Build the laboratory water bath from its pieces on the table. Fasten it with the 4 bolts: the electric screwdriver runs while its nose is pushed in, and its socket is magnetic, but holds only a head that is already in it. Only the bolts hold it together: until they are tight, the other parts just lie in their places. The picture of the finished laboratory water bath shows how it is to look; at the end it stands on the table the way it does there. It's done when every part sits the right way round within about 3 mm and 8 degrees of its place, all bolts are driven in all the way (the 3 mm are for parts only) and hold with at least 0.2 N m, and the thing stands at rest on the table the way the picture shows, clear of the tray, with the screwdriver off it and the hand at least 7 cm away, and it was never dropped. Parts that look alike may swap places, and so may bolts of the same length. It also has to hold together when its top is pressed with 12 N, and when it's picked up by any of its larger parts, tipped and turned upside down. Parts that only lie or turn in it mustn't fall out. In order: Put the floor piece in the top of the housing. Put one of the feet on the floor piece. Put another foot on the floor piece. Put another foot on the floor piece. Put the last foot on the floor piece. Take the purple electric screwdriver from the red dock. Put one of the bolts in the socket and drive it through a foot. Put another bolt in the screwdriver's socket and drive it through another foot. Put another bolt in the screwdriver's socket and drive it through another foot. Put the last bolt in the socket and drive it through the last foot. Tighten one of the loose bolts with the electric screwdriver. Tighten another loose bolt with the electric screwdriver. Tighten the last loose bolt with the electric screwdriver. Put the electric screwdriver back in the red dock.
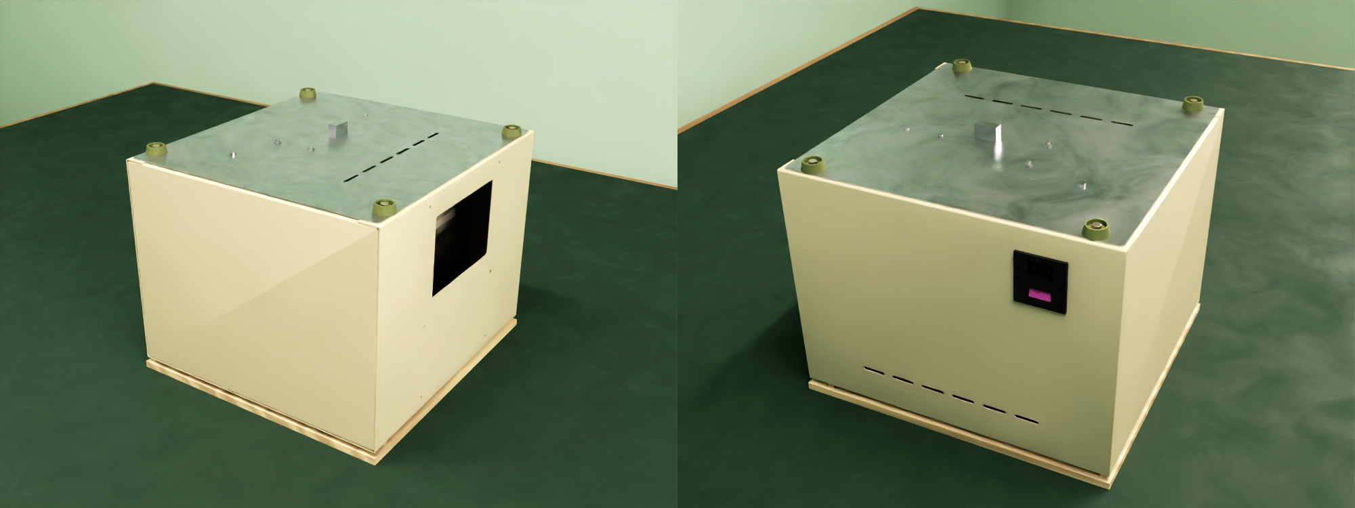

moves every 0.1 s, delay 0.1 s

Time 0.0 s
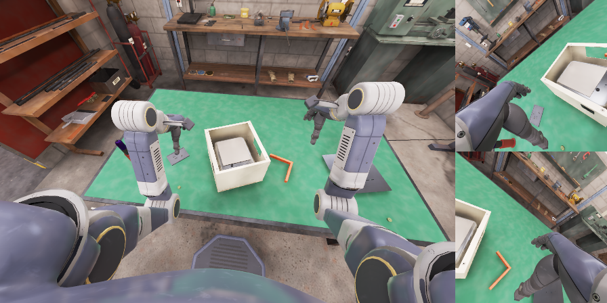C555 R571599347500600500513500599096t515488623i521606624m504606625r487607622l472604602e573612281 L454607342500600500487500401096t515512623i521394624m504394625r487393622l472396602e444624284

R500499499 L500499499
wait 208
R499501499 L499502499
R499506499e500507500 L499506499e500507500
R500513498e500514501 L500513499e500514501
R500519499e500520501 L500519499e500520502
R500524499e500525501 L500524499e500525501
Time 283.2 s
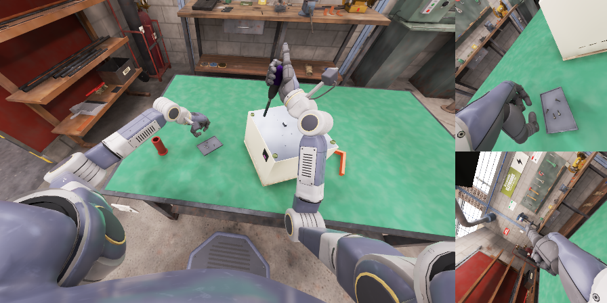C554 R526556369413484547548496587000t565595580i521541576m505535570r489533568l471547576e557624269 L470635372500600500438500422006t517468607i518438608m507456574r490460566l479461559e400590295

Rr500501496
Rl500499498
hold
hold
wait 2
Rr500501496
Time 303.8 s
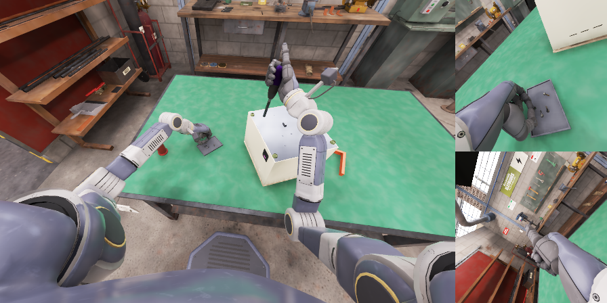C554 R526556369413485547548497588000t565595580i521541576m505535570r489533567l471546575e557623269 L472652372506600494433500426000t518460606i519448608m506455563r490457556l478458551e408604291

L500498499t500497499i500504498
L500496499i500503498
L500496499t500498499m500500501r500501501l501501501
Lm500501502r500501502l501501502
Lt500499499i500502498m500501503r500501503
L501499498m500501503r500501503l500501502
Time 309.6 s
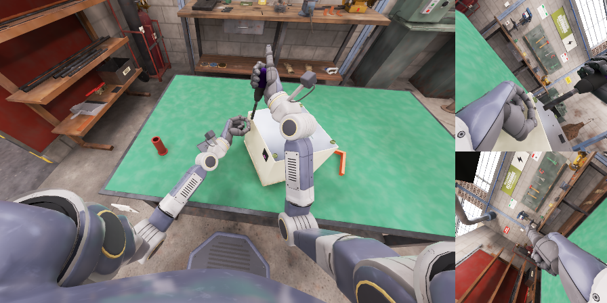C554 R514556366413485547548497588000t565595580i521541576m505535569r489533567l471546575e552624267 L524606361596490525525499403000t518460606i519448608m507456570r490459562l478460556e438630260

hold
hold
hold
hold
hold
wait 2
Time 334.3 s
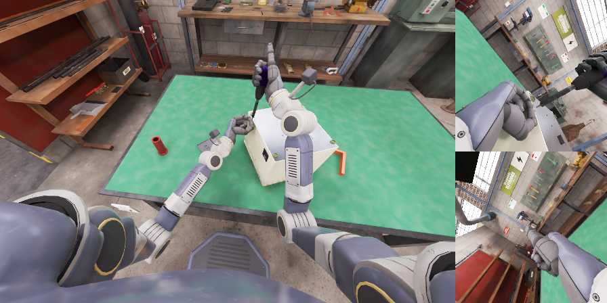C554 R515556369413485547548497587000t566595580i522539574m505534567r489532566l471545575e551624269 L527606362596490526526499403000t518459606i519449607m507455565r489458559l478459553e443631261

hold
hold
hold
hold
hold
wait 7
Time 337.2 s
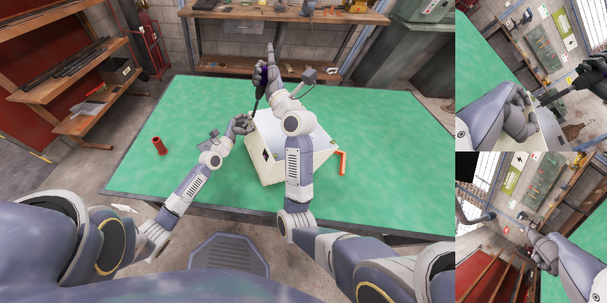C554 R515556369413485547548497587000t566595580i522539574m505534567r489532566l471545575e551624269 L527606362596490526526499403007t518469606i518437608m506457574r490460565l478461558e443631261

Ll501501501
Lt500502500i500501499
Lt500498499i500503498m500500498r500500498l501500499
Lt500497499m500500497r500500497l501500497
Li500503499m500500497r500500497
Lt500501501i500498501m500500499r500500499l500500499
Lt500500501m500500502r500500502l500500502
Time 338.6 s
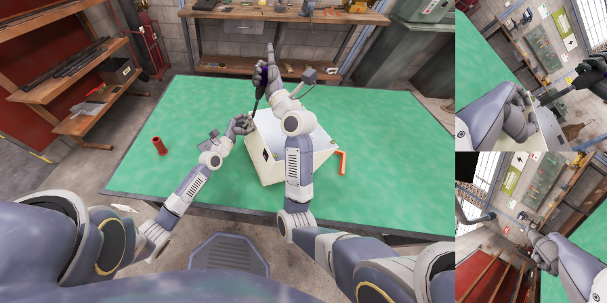C554 R515556369413485547548497587000t566595580i522539574m505534567r489532566l471545575e551624269 L527606362596490526526499403006t518468606i518438607m506457574r490460566l479461559e443631261

hold
R504496498 L499498499500501501500
R509491496500500499500 L494497498500503503500
R518488491500501499500 L492495498500507506500
R528489485501503498500 L493493498501510508500t500500499e474492521
R536490482501503497500 L497491499501512510500
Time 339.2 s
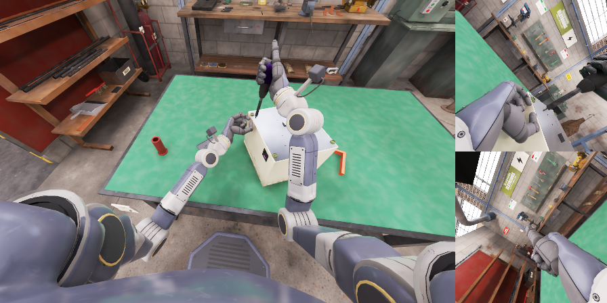C554 R519553367414485548549497587000t566595580i522539574m505534567r489532566l471545575e552623270 L525605361598495520520500402006t518469608i518438607m506457574r490460566l479461559e439630262

R541490481501503498500 L501491500501513511500
R544491481501503498500 L504490501501514511500
R544494480500503497500e517501495 L505489502501514512500
R543495479500503497500 L506488502502514512500
R543495477501503498500 L507488502502513512500
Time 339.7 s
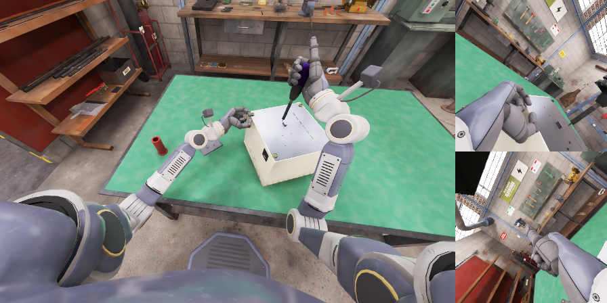C554 R542549358416488554555493584000t566595580i522539574m505533567r489532566l471545575e559624267 L525601361599514496495503400006t518468607i518438607m506457574r490460566l479461559e426621280

R544496477501503498500 L508488502502513511500e490471538
R544498479501503498500 L508488502502514511500
R543500480501503498500 L508489503503514511500
R541502480500503497500 L509490503504513511500
R536505482500502497500 L510490502504513511500
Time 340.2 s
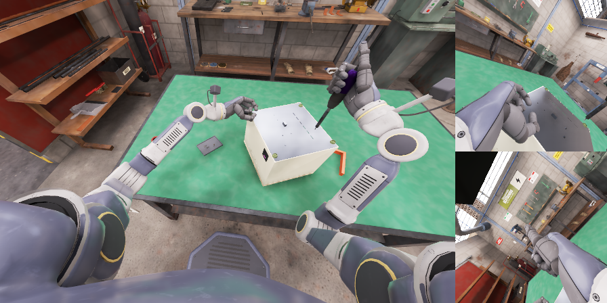C554 R566548346420489559560490580000t566595580i522539574m505533567r489532566l471545575e566625264 L529596362589536472469504405006t518468607i518438607m506457574r490460566l479461559e422606299

R528508485500502498500 L510490502504514511500
R518511490m500501495 L510490502505514510500
R508512494500501499500 L509490502506513510500
R502509497i500500497 L509491502506513510500
Rr500501496 L510492501506514510500
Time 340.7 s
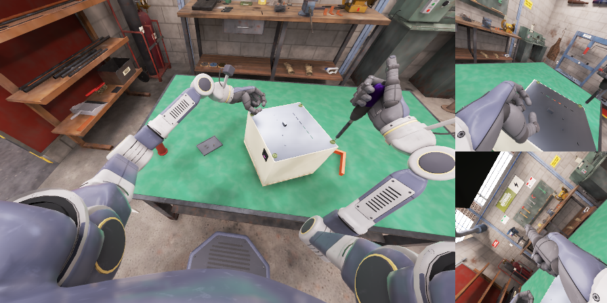C554 R579554340422491562562489577000t566595580i522539574m505533567r489532565l471545575e567626260 L534592363570555455445503417006t518468607i518438607m506457574r490460566l479461559e429591313

L511492500507514510500
L511492501507513509500
Ri500500497 L510492501506511508500
L509494500506510507500
L506496499505508505500
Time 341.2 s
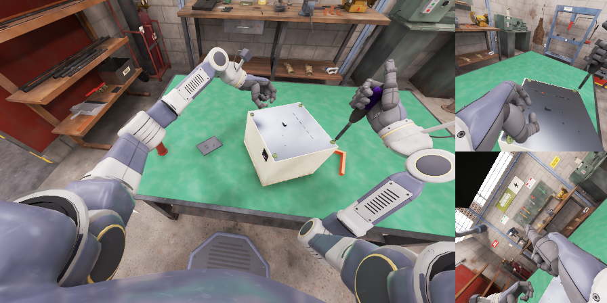C554 R579555340422491562562488577000t566595580i522539574m505533566r489531565l471545575e566626259 L539589364547571448425501433006t518468607i518438607m506457574r490460566l479461559e442576321

L504497499503505503500
L502498499502503502500
hold
L499499499500500500500
hold
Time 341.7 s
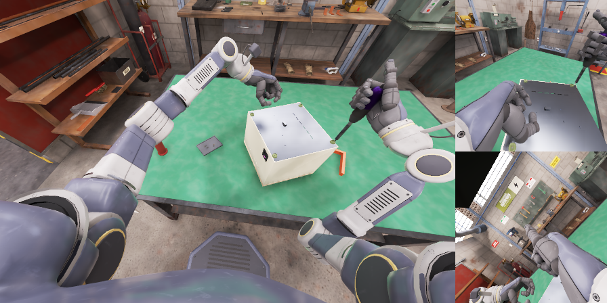C554 R579555340422491562562488577000t566595580i522539574m505533566r489531565l471545575e566626259 L542588364537577448419499441006t518468607i518438607m506457574r490460566l479461559e448571323

hold
hold
hold
hold
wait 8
R499498499
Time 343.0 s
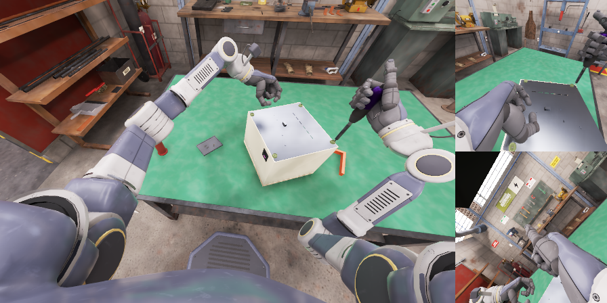C554 R579555340422491562562488577000t566595580i522539574m505533566r489531565l471545575e566626259 L542588364538577448419499441006t518468607i518438607m506457574r490460566l479461559e448571323

R499493499
R500487499
R500482499
R499479499
R499477499
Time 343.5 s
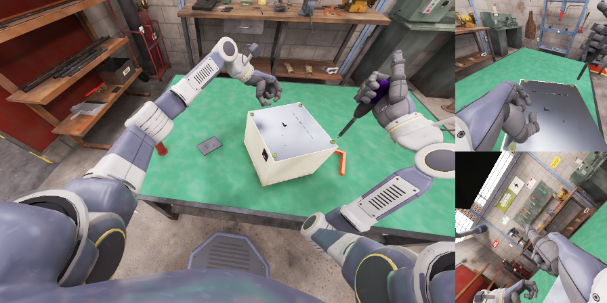C554 R580549340422491562562488577000t566595580i522539574m505533566r489531565l471545575e569625263 L542588364538577448419499441006t518468607i518438607m506457574r490460566l479461559e448571323

R499477499
R499481499
R498487499
R498493499
hold
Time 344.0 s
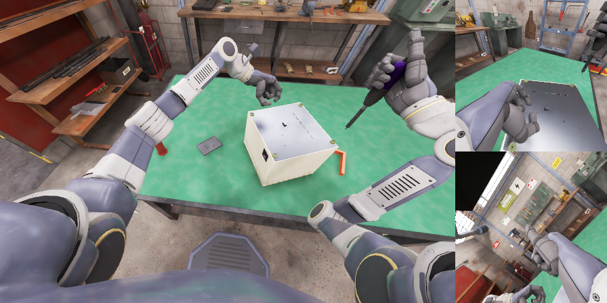C554 R579540340422491562562489577000t566595580i522539574m505533566r489531565l471545575e574619270 L542588364538577448419499441006t518468607i518438607m506457574r490460566l479461559e448571323

R499498499
hold
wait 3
R498498498
R497494498
R496488497500499500500e510495503
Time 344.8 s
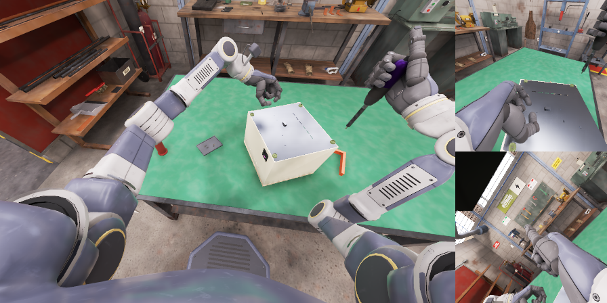C554 R579540340422491562562488577000t566595580i522539574m505533566r489531565l471545575e575619270 L542588364538577448419499441006t518468607i518438607m506457574r490460566l479461559e448571323

R494482496500498500500e517491503
R493477495e521487505
R490473494500498499500e525484506
R487470492500497499500e531480505
R484468490500496499500e536476502
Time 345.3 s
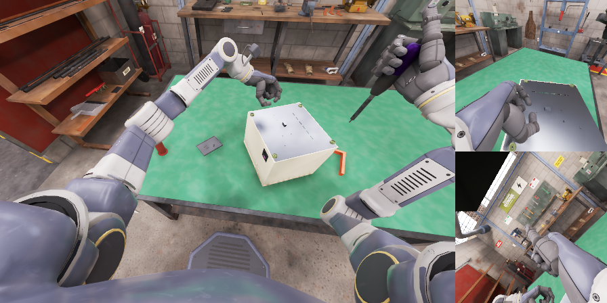C554 R576530338420491559560488579000t566595580i522539574m505533566r489531565l471545575e584614273 L542588364538577448419499441006t518468607i518438607m506457574r490460566l479461559e448572323

R480466489500495500500i500500497e540472497
R478467488500495500500e543468490
R475472488500494499500e543466483
R474478489500493499500e542465475
R475485491500493500500e539465468
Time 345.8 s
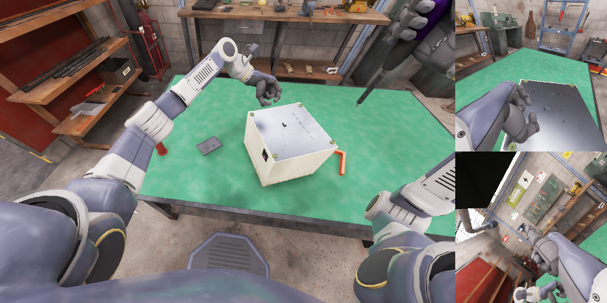C554 R565513333415491552552488584000t566595580i522539574m505533566r489531565l471545575e606597269 L542588364538577448419499441006t518468607i518438607m506457574r490460566l479461559e448572323

R479493495500494500500e534466463
R483500498500494499500e529467460
R488506501500496499500e523467458
R494511504500498500500e518467458
R499515506e513467460
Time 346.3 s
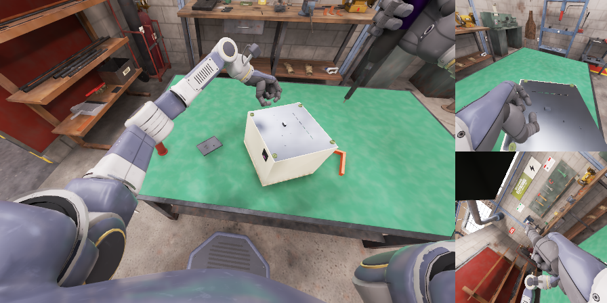C554 R555511331410492542543489590000t566595580i522539574m505533566r489531565l471545575e623579248 L542588364538577448419499441006t518468607i518438607m506457574r490460566l479461559e448571323

R505518508500501499500e509468464
R511521509500503499500e505470468
R516523509500504499500e502474472 Le499497501
R519523509500505499500e499479476
R523524507500507499500e498486480 Le501498500
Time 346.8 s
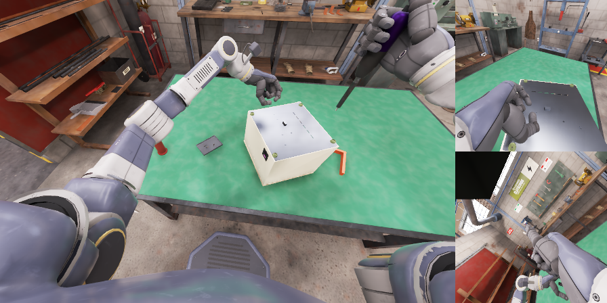C554 R559522336411492545546489588000t566595580i522539574m505533566r489531565l471545575e627562228 L542587364538577448419499441006t518468607i518438607m506457574r490460566l479461559e448570323

R525525505500508500500e498495482
R527524504500508500500e498502486
R526520502500508499500
R523518500499508499500l500499499
R517512499500506499500i500500497
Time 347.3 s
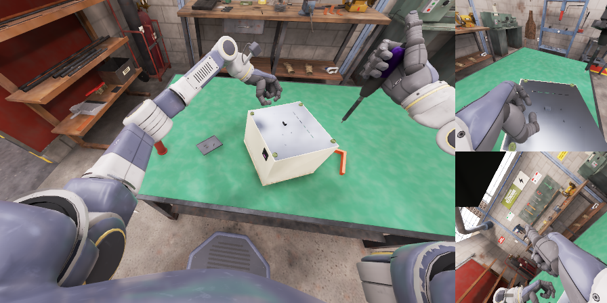C554 R574535340418491557558489581000t566595580i522539574m505533566r489531565l471545575e626560219 L542587364538577448419499441006t518468607i518438607m506457574r490460566l479461559e447570323

R508507498500503499500
R502502499l500499498
Rm500502495
R498499499
Rr500501496
Ri500500497
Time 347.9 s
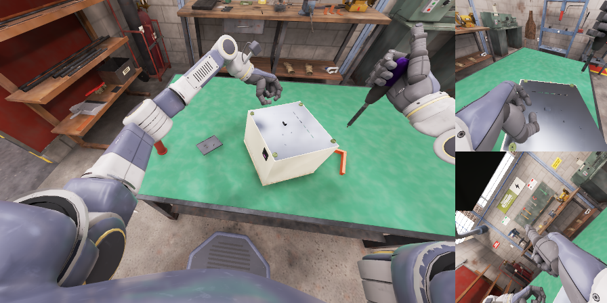C554 R580539340422492562562489577000t566595580i522539573m505533566r489531564l471544574e625562216 L542587364538577448419499441006t518468607i518438607m506457574r490460566l479461559e447570323

hold
R498503499
R498510498i500500497
R498515498
R498517498
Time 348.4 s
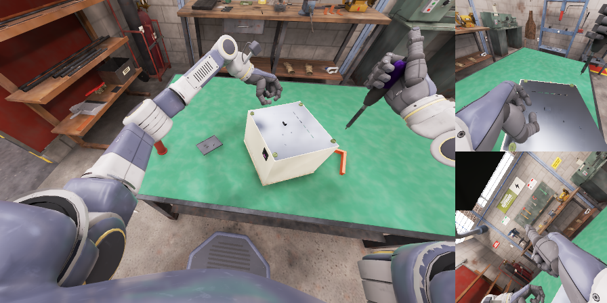C554 R579541340422492562562489577000t566595580i521538573m505533565r489531564l471544574e625565216 L542586364538577448419499441006t518468607i518438607m506457574r490460566l479461559e447570323

R497518498
R497518499
R498516499
R499513498
R500508497
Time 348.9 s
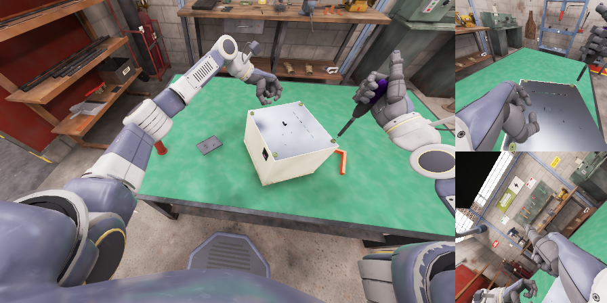C554 R579551340422491562562489577000t566595580i521538573m505533565r489531564l471544574e621580216 L542586364538577448419499441006t518468607i518438607m506457574r490460566l479461559e447570323

hold
R499499499
hold
hold
hold
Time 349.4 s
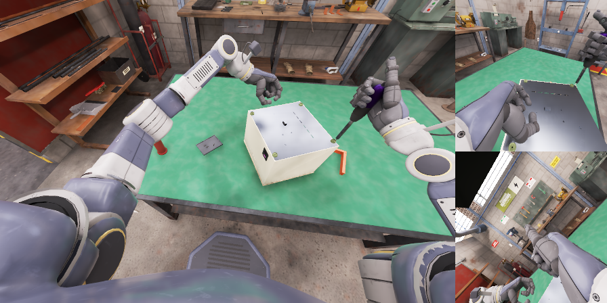C554 R579554340422492562562489577000t566595580i521538573m505533565r489531564l471544574e619585216 L542586364538577448419499441006t518468607i518438607m506457574r490460566l479461559e447570323

hold
hold
hold
hold
hold
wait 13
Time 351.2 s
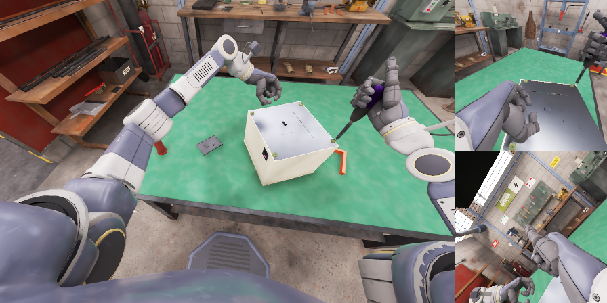C554 R579554340422492562562489577000t566595580i521538573m505533565r489531564l471544574e619585216 L542586364538577448419499441006t518468607i518438607m506457574r490460566l479461559e447570323

hold
hold
hold
hold
hold
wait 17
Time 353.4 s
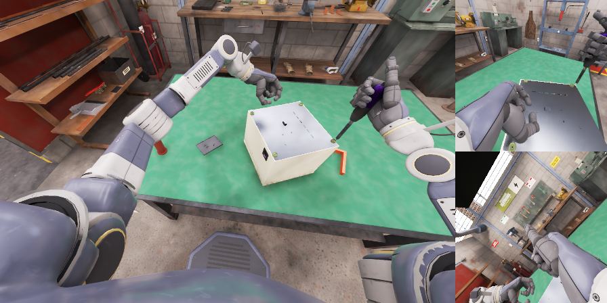C554 R579554340422492562562489577000t566595580i521538573m505533565r489531564l471544574e619585216 L542586364538577448419499441006t518468607i518438607m506457574r490460566l479461559e447570323

hold
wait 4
R499500500
R501501503
R502502504
R501503503
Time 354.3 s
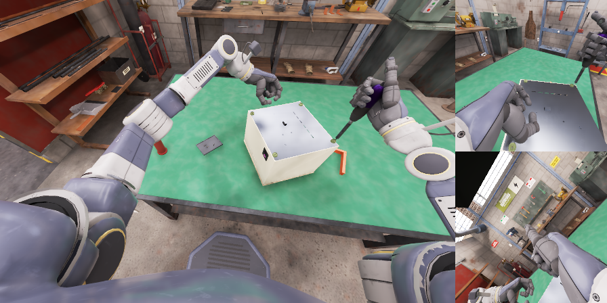C554 R580554341422492562562489577000t566595580i521538573m505533565r489531564l471544574e619586217 L542586364538577448419499441006t518468607i518438607m506457574r490460566l479461559e447570323

R500504502
R500503500
R499501499
hold
hold
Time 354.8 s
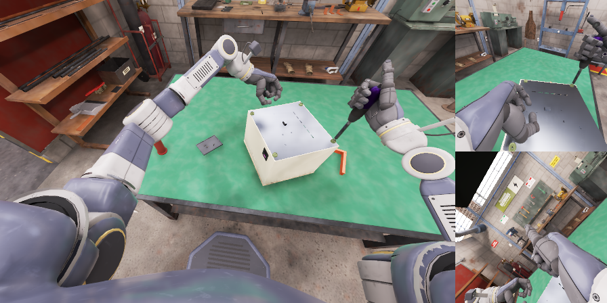C554 R580556342422492562562489577000t566595580i521538573m505533565r489531564l471544574e617591218 L542586364538577448419499441006t518468607i518438607m506457574r490460566l479461559e447570323

hold
hold
hold
hold
hold
R499499499
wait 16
R499499498
hold
R498500498
hold
R499500499
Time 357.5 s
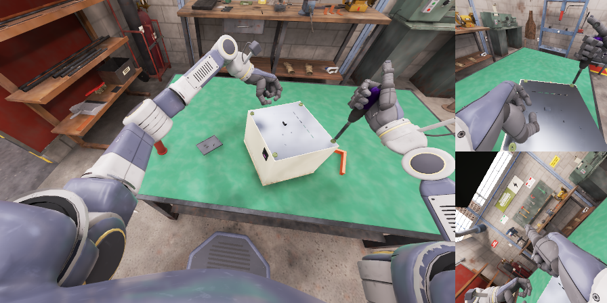C554 R580557342422492562562489577000t566595580i521538573m505533565r489531564l471544574e617591218 L542586364538577448419499441006t518468607i518438607m506457574r490460566l479461559e447570323

R500500499
R499501499
R499501499
R499502499
R499499499
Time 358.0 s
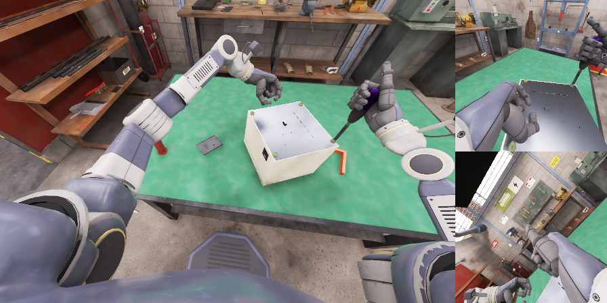C554 R580557342422492562562488577000t566595580i521538573m505533565r489531564l471544574e616592218 L542586364538577448419499441006t518468607i518438607m506457574r490460566l479461559e448570323

hold
hold
hold
hold
hold
hold
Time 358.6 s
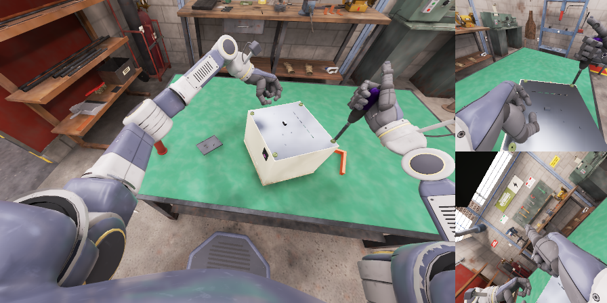C554 R580557342422492562562488577000t566595580i521538573m505533565r489531564l471544574e617592218 L542586364538577448419499441006t518468607i518438607m506457574r490460566l479461559e448570323

hold
hold
R499498499
R498497499
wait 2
R499498499
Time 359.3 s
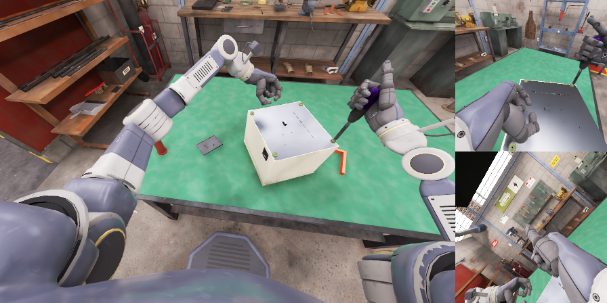C554 R580556342422492562562489577000t566595580i521538573m505532565r489531564l471544574e617591218 L542586364538577448419499441006t518468607i518438607m506457574r490460566l479461559e447570323

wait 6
R499499499
hold
hold
R499500499
hold
R499500499
R499500499
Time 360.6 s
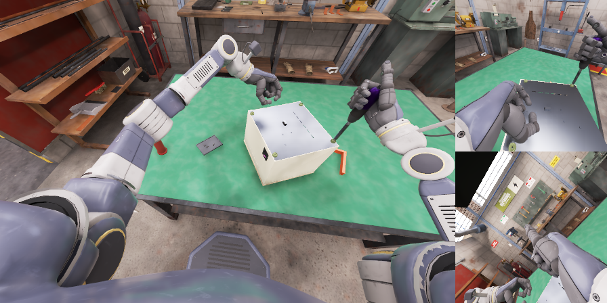C554 R580557342422492562562489577000t566595580i521538573m505532565r489530564l471544574e617592218 L542586364538577448419499441006t518468607i518438607m506457574r490460566l479461559e447570323

R499501499
R498501499
Ri500500497
R499500498
R499501498
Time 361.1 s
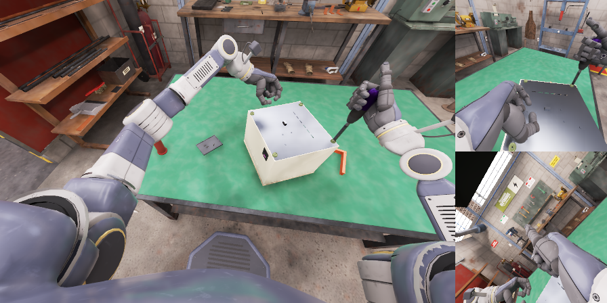C554 R580558342422492562562489577000t566595580i521538573m505532565r489530564l471544574e616593218 L542586364538577448419499441006t518468607i518438607m506457574r490460566l479461559e447570323

R499501499m500502496r499501496
R499501499
R499501499
hold
R499499499
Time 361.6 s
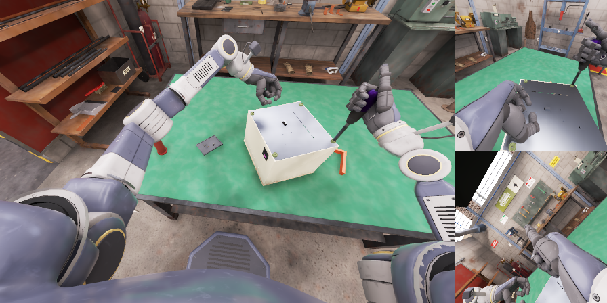C554 R580558342422492562562488577000t566595580i521538573m505532565r489530563l471544574e615594218 L542586364538577448419499441006t518468607i518438607m506457574r490460566l479461559e448570323

hold
hold
hold
hold
hold
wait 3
